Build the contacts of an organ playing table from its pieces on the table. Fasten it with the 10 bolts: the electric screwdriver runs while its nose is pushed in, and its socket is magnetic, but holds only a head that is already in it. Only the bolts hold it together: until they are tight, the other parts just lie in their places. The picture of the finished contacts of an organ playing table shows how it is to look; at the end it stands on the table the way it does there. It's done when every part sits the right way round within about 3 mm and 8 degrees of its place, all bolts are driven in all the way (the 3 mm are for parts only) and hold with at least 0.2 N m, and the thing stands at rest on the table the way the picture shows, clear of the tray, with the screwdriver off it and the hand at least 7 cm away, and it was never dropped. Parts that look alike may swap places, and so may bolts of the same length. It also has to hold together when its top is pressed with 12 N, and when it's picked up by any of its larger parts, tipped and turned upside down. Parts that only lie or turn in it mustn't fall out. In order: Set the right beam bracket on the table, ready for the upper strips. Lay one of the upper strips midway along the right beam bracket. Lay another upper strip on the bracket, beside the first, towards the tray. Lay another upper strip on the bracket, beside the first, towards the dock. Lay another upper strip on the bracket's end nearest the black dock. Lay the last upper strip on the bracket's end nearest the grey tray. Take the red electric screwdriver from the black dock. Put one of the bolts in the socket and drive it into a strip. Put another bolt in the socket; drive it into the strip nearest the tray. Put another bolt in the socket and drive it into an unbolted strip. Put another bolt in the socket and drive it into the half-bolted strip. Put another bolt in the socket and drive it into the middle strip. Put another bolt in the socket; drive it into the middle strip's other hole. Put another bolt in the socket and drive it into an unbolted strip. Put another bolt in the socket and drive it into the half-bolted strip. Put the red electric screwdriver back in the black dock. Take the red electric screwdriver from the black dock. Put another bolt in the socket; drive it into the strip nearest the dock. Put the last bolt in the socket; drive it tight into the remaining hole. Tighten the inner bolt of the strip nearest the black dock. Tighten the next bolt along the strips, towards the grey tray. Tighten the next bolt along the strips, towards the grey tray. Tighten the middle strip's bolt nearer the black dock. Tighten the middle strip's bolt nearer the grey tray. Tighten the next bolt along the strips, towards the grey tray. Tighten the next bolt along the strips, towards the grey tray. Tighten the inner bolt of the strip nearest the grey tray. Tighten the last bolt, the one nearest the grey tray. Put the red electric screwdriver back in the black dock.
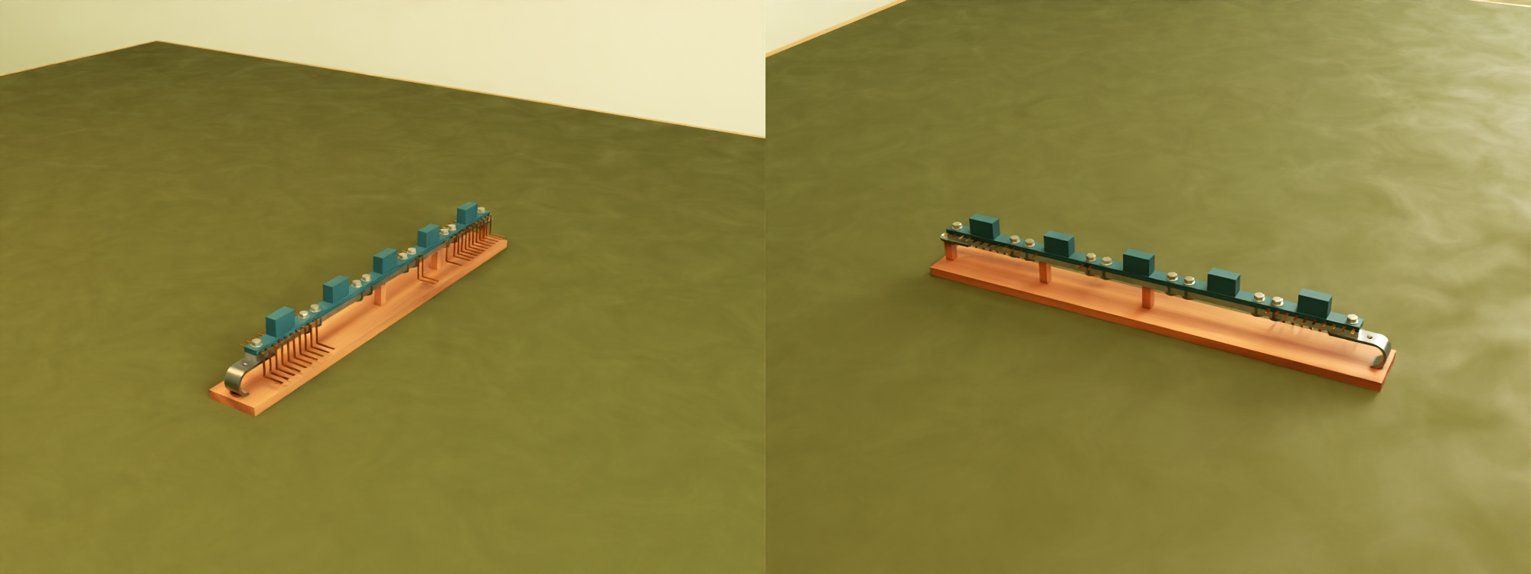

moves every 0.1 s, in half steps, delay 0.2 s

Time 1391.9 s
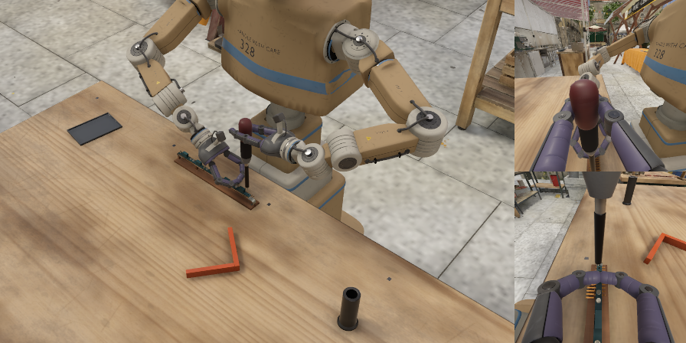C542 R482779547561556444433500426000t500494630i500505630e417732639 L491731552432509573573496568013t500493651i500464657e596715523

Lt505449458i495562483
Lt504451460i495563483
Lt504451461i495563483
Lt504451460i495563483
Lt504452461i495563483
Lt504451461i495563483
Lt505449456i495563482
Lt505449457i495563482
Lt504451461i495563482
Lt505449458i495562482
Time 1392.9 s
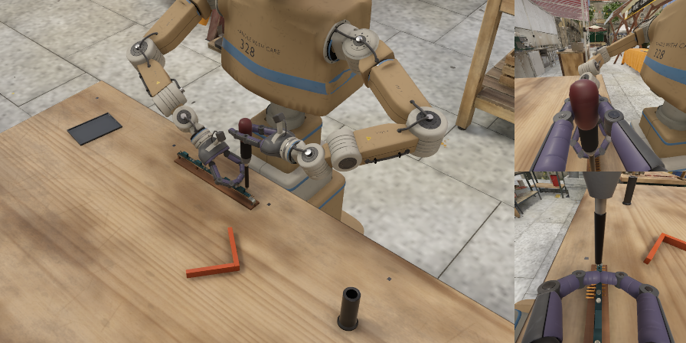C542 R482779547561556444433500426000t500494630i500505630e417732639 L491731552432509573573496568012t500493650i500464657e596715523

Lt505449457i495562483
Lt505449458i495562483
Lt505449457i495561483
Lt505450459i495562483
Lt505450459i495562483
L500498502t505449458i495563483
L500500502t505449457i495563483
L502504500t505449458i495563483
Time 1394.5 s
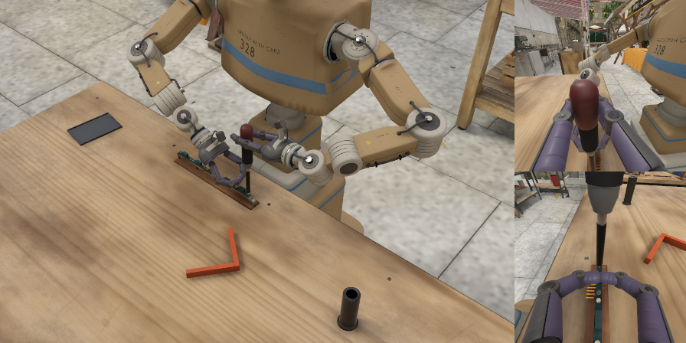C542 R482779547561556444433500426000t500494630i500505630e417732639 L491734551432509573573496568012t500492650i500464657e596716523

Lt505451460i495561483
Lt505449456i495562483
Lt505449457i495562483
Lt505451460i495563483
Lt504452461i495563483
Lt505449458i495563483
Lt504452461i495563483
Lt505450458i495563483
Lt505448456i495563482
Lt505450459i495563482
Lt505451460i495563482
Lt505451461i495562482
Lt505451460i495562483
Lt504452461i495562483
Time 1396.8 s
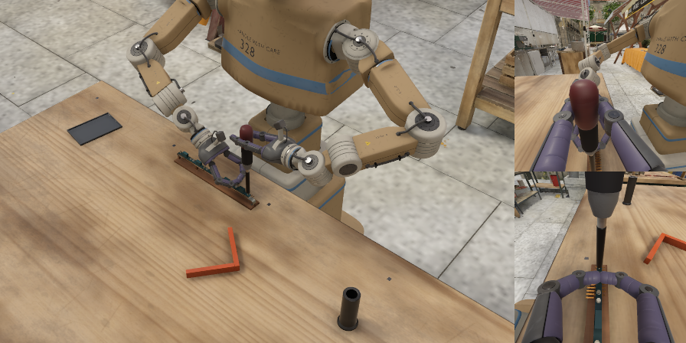C542 R482779547561556444433500426000t500494630i500505630e417732639 L491735551432509573573496568014t500493651i500463657e596716523

Lt505451461i495563483
Lt505451460i495563482
Lt505452461i495563482
Lt505451461i495563482
Lt505449456i495562482
Lt505449457i495562483
Lt505451461i495562483
Lt505449457i495561483
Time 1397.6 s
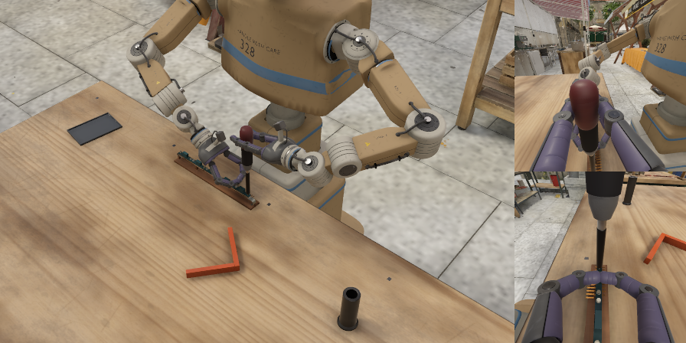C542 R482779547561556444433500426000t500494630i500505630e417732639 L491736551432509573573496568013t500493650i500463657e595716523

Lt505449458i495562483
Lt505449457i495562483
Lt505450458i495563483
Lt505448456i495563483
Lt505450458i495563483
Lt505452461i495563483
Lt505450459i495563483
Lt505451460i495563482
Lt505449457i495563482
Lt505450459i495563482
Lt505449457i495562482
Lt505449458i495562483
Lt505449457i495562483
Lt505451460i495561483
Lt505451460i495562483
Lt505451461i495562483
Lt505450459i495562483
Lt505450459i495563483
Lt505451461i495563483
Lt505450459i495563483
Lt505451461i495563483
Lt505451460i495563482
Lt505451461i495563482
Lt505451461i495563482
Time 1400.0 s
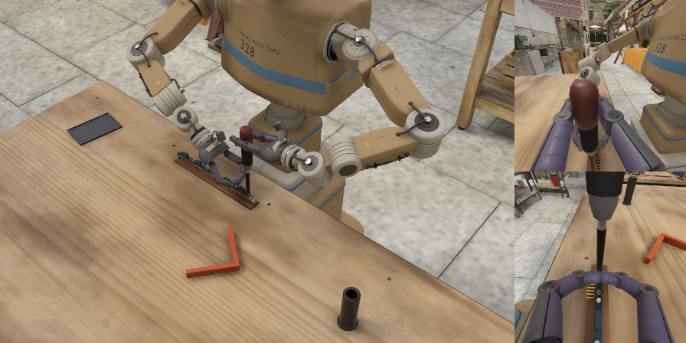C542 R482779547561556444433500426000t500494630i500505630e417732639 L491736551432509573573496568013t500493650i500463657e595716523

Lt505452461i495562482
Lt505451460i495562483
Lt505451461i495562483
Lt505449457i495561483
Lt505451460i495562483
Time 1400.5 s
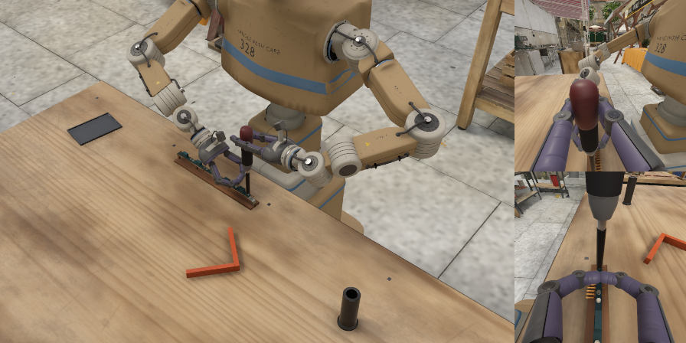C542 R482779547561556444433500426000t500494630i500505630e417732639 L491736551432509573573496568012t500492650i500464657e595716523

Lt505451460i495562483
Lt505452461i495562483
Lt505451461i495563483
Lt505450458i495563483
Lt505452461i495563483
Lt505451460i495563483
L500500502t505452461i495563483
L500502502t505450459i495563482
L501502504t505451459i495563482
Lt505449457i495563482
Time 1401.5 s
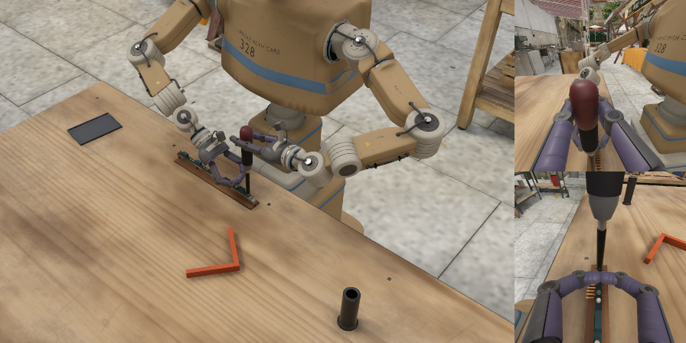C542 R482779547561556444433500426000t500494630i500505630e417732639 L491736551432509573573496568013t500492650i500463657e595716523

Lt505448456i495562482
R500498502 Lt505451460i495562483
Lt505451461i495562483
Lt505449457i495561483
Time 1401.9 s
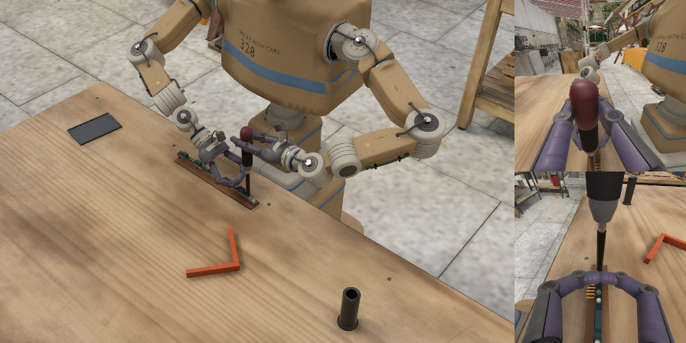C542 R482779547561556444433500426000t500494630i500505630e417732639 L491736551432509573573496568012t500493650i500464657e595716523

Lt505450459i495562483
Lt505449457i495562483
Lt505449458i495562483
Lt505450459i495563483
Lt505451461i495563483
Lt505451460i495563483
Lt505451461i495563483
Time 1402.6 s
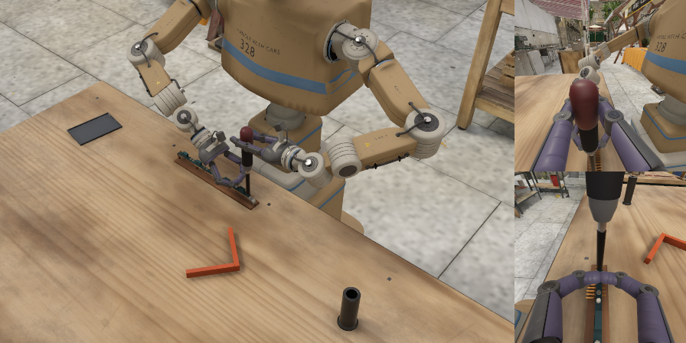C542 R482779547561556444433500426000t500494630i500505630e417732639 L491736551432509573573496568013t500493651i500463657e595716523

Lt505451460i495563483
Lt505448456i495563482
Lt505449458i495563482
Lt505449457i495563482
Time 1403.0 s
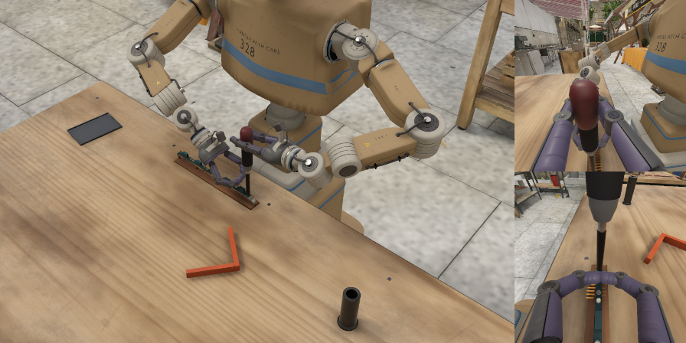C542 R482779547561556444433500426000t500494630i500505630e417732639 L491736551432509573573496568013t500492650i500463657e595716523

Lt505451461i495562482
Lt505450460i495562483
Lt505451460i495562483
Lt505451460i495561483
L498502502t505451461i495562483
L498504502t505452461i495562483
L501506504t505449458i495562483
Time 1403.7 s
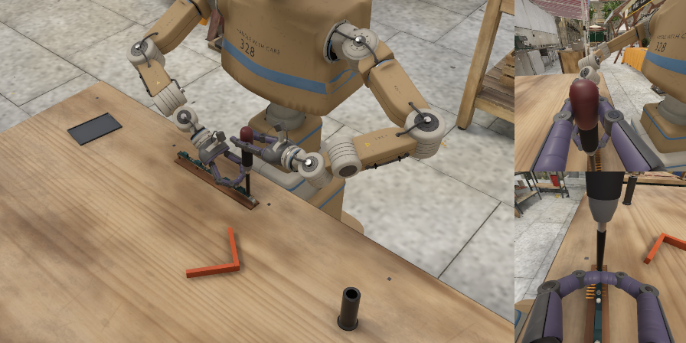C542 R482779547561556444433500426000t500494630i500505630e417732639 L491736551432509573573496568013t500492650i500463657e595716523

L501506504t505449458i495563483
Lt505451460i495563483
Lt505451461i495563483
Lt505450459i495563483
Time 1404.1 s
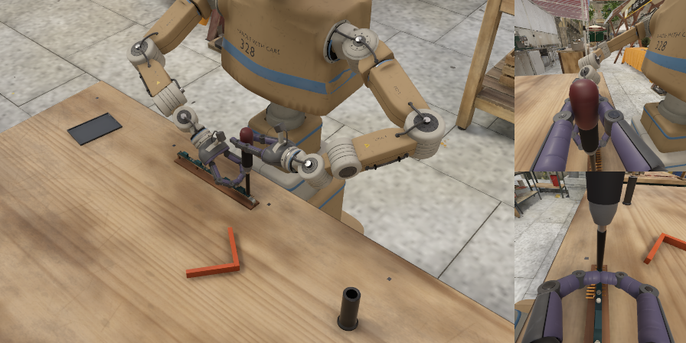C542 R482779547561556444433500426000t500494630i500505630e417732639 L491737551432509573573496568014t500493651i500463657e595716523

Lt505452461i495563482
Lt505449457i495563482
Lt505450458i495563482
Lt505451461i495562482
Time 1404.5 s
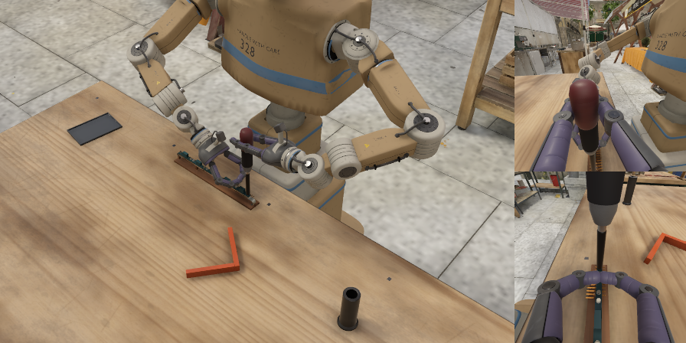C542 R482779547561556444433500426000t500494630i500505630e417732639 L491737551432509573573496568012t500492650i500463657e595717523

Lt505450459i495562483
Lt505451460i495561483
Lt505451461i495561483
Lt505451460i495562483
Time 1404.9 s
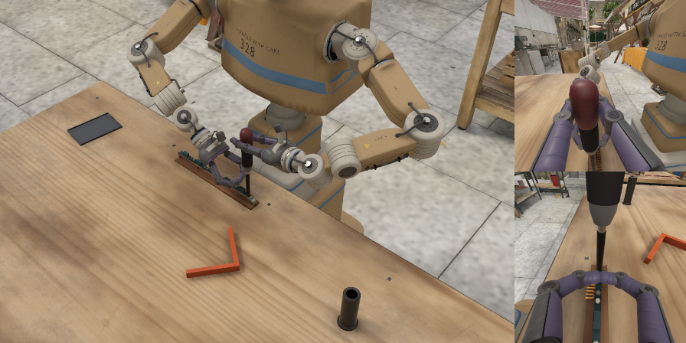C542 R482779547561556444433500426000t500494630i500505630e417732639 L491737551432510573573496568013t500493651i500464657e595717523

Lt505451461i495562483
Lt505450458i495562483
Lt505450459i495562483
Lt505451460i495562483
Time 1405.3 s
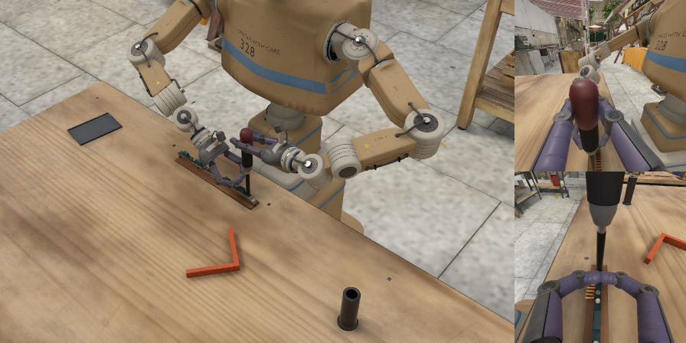C542 R482779547561556444433500426000t500494630i500505630e417732639 L491737551432509573573496568013t500493650i500463657e595717523

Lt505449457i495562483
Lt505449458i495562483
Lt505451460i495562483
Lt505451461i495562483
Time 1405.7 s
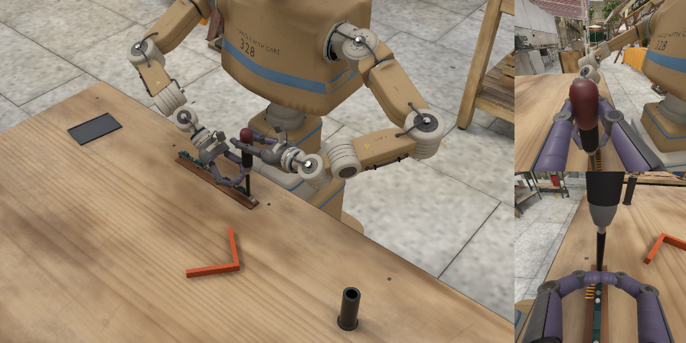C542 R482779547561556444433500426000t500494630i500505630e417732639 L491737551432509573573496568013t500492650i500463657e595717523

Lt505451460i495562483
Lt505451461i495561483
Lt505451460i495561483
Lt505448456i495561483
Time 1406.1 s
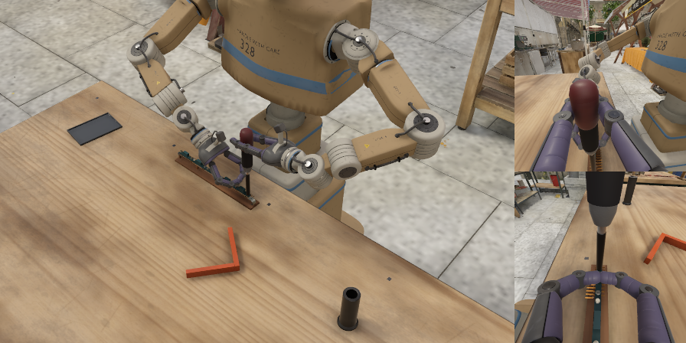C542 R482779547561556444433500426000t500494630i500505630e417732639 L491737551432509573573496568013t500492650i500463657e595717523

Lt505450458i495561484
L501504504t505450459i495561484
L501510504t505451461i495561484
L501514504t505450458i495562484
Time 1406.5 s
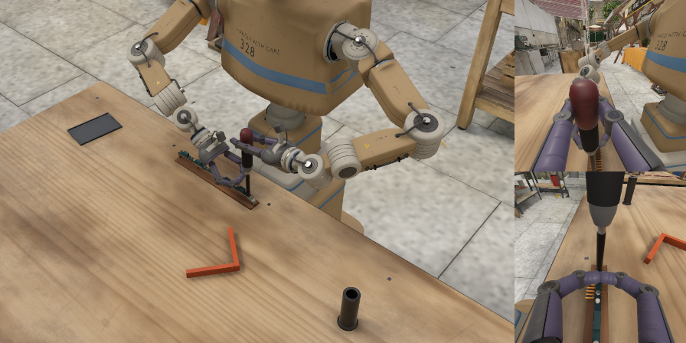C542 R482779547561556444433500426000t500494630i500505630e417732639 L491737551432509573573496568013t500492650i500463657e595717523

L500514502t505449457i495562484
Lt505449458i495563483
Lt505449457i495563483
Lt505451460i495563483
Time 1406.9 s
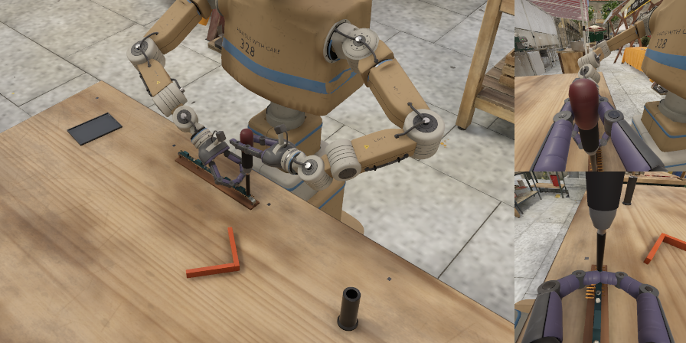C542 R482779547561556444433500426000t500494630i500505630e417732639 L491738551432509573573498568014t500492650i500462657e595717523

Lt505451461i495563483
Lt505451460i495563483
Lt505451461i495563483
L501510504502500498500t505451460i495563483
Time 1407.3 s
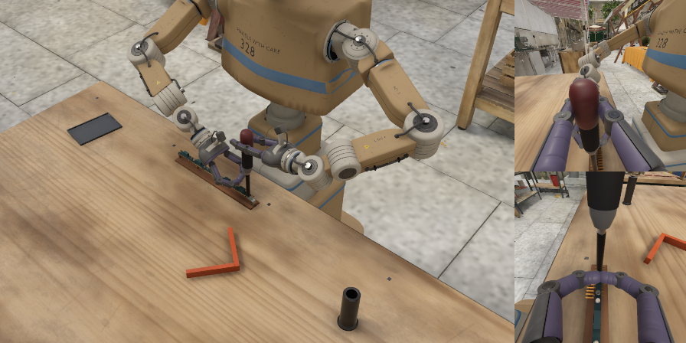C542 R482779547561556444433500426000t500494630i500505630e417732639 L491738551432510573573498569014t500493651i500463657e595717523

Lt505451461i495563483
Lt505451461i495563483
Lt505449457i495563482
Lt505449458i495563482
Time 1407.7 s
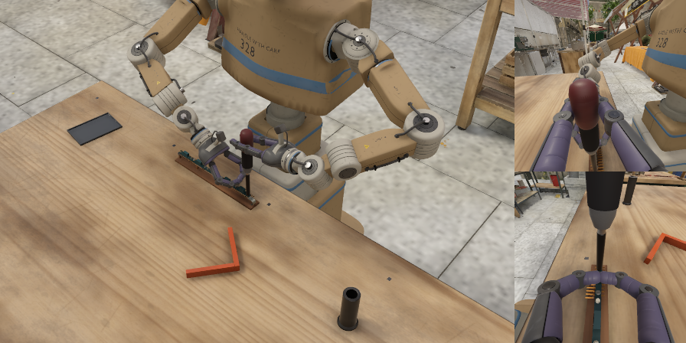C542 R482779547561556444433500426000t500494630i500505630e417732639 L491738551432510573573498569014t500493650i500463657e595717523

Lt505448456i495563482
Lt505450459i495562482
Lt505449457i495562483
Lt505449458i495562483
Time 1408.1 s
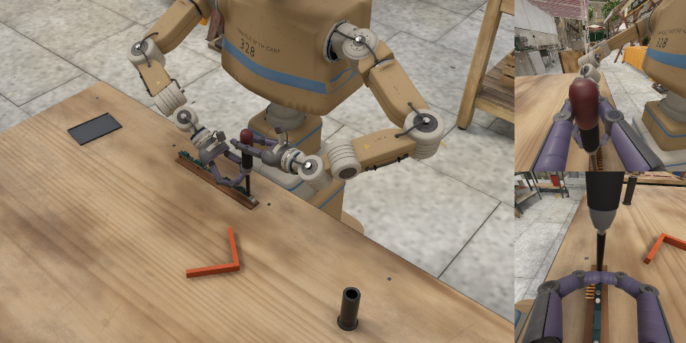C542 R482779547561556444433500426000t500494630i500505630e417732639 L491738551432510573573498568012t500493650i500464657e595717523

Lt505451460i495561483
Lt505449457i495562483
Lt505450459i495562483
Lt505450459i495562483
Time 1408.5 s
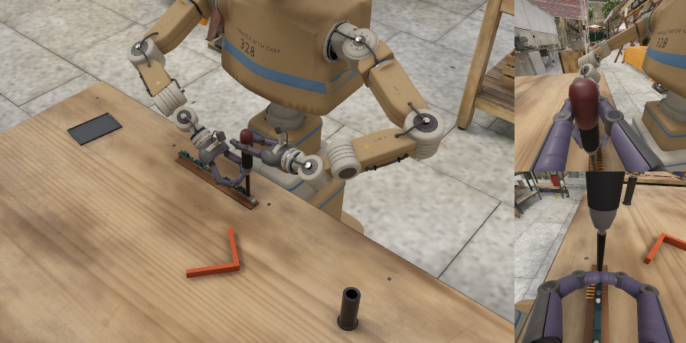C542 R482779547561556444433500426000t500494630i500505630e417732639 L491738551432510573573498568013t500492650i500463657e595717523

Lt505449458i495562483
Lt505449457i495562483
Lt505450459i495562483
Lt505449457i495562483
R497498507 L497508505501500496500t505450459i495562483
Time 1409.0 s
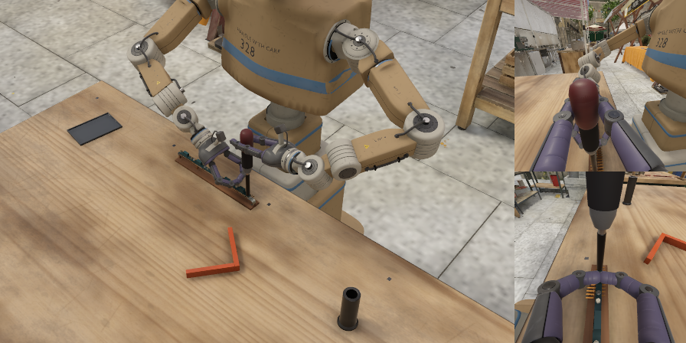C542 R482779547561556444433500426000t500494630i500505630e417732639 L491738551432510573573498568013t500493650i500463657e595717523

R485498515e486492511 L490498510498500490500t505452461i495562483
R474498524 L480490521491500486500t505450459i495562483
R469498529 L466492534483500479500t505450459i495562483
R473500528 L458502542478498474500t505448456i495562483
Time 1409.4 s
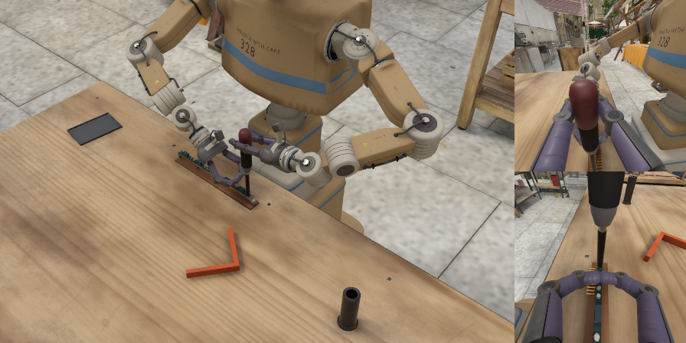C542 R480779548561556444432500426000t500494630i500505630e416732640 L490738552432514572573496569013t500492650i500463657e594716523

R482500520 L454508544474498473500t505449457i495562483e438476478
R490498512 L456512544474500473500t505449457i495562483
L461514539476500474500t505449458i495562483
L468510533481500479500t505450459i495562483
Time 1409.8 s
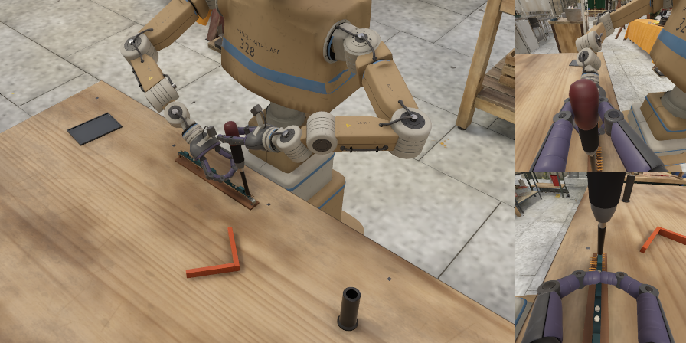C542 R476779553561556444433500426000t500494630i500505630e412732645 L481740560437537568571494570013t500492650i500463657e585713519

L487494517t505448456i495562483
L506474501503500505500t505449457i495562483
L525462482514500519500t505449457i495562483
L536460470522500526500t505449458i495562483
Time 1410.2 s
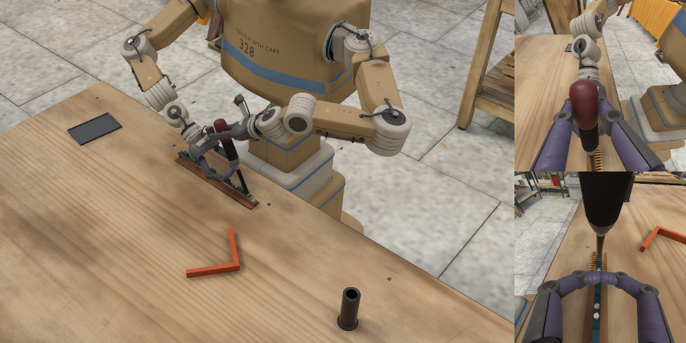C542 R475779553561556444433500426000t500494630i500505630e411732645 L476742564442551564571493570013t500493650i500463657e573709517

L543462462524500528500t505450459i495562483
L546466457527500529500t505448456i495562483
L547474459527500529500t505449457i495562483
L540482467524500526500t505449457i495562483
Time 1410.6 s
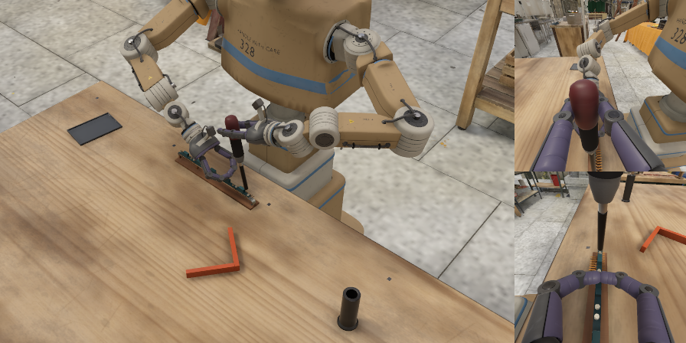C542 R475779553561556444433500426000t500494630i500505630e411732645 L484734557435529570572495570013t500493650i500463657e586711519

L523492485514502516500t505449458i495562483
L508496498t505450459i495562483
Lt505448456i495562483
Lt505449457i495562483
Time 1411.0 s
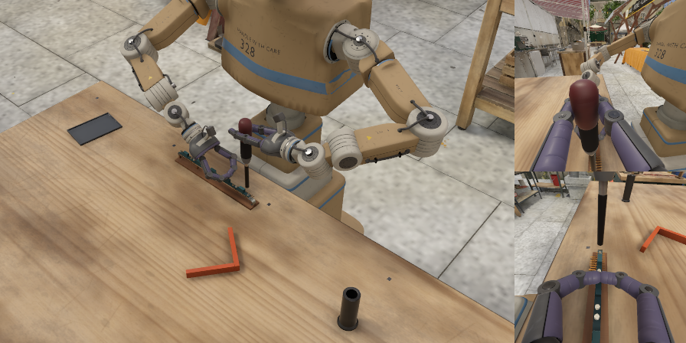C542 R475779553561556444433500426000t500494630i500505630e411732645 L491730551432509573573496569013t500493650i500463657e596715523

Lt505449457i495562483
Lt505449458i495562483
Lt505450458i495562483
Lt505452461i495562483
Lt505451460i495562483
Lt505449456i495562483
Lt505449457i495562483
Lt505452461i495562483
Lt505450459i495562483
Lt505450459i495562483
Lt505449458i495562483
Lt505449457i495562483
Lt505449457i495562483
Lt505449457i495562483
Lt505450459i495562483
Lt505452461i495562483
Lt505449457i495562483
Lt505449458i495562483
Lt505451460i495562483
Lt505449457i495562483
Lt505449458i495562483
Lt505449457i495562483
Lt505451460i495562483
Lt505451461i495562483
Lt505451461i495562483
Lt505449457i495562483
Lt505449458i495562483
Lt505448456i495562483
Lt505450459i495562483
Lt505449457i495562483
Lt505449458i495562483
Lt505450459i495562483
Lt505451461i495562483
Lt505451461i495562483
Lt505451461i495562483
Lt505451460i495562483
Lt505451461i495562483
Lt505451460i495562483
Lt505448456i495562483
Lt505450458i495562483
Lt505450459i495562483
Lt505451460i495562483
Lt505449457i495562483
Lt505449458i495562483
Lt505451460i495562483
Lt505448456i495562483
Lt505449458i495562483
Lt505449457i495562483
Lt505449458i495562483
Lt505449457i495562483
Lt505450458i495562483
Lt505449457i495562483
Lt505451460i495562483
Lt505452461i495562483
R497498507 Lt505450458i495562483
R492498510 L497496505498502500500t505451460i495562483
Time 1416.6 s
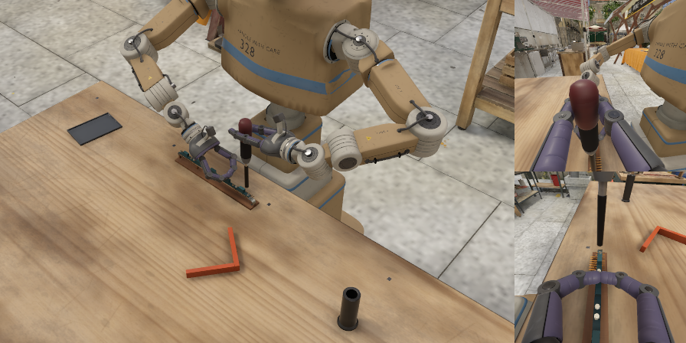C542 R475779553561556444433500426000t500494630i500505630e411732645 L491730552432509573573496568013t500492650i500463657e596715523

R488498513 L492496510498508498500t505449457i495562483
R485498515 L487494515498516498500t505451460i495562483
R487498515 L482494520496524499500t505449458i495562483
R490496512 L479494525496530499500t505449457i495562483
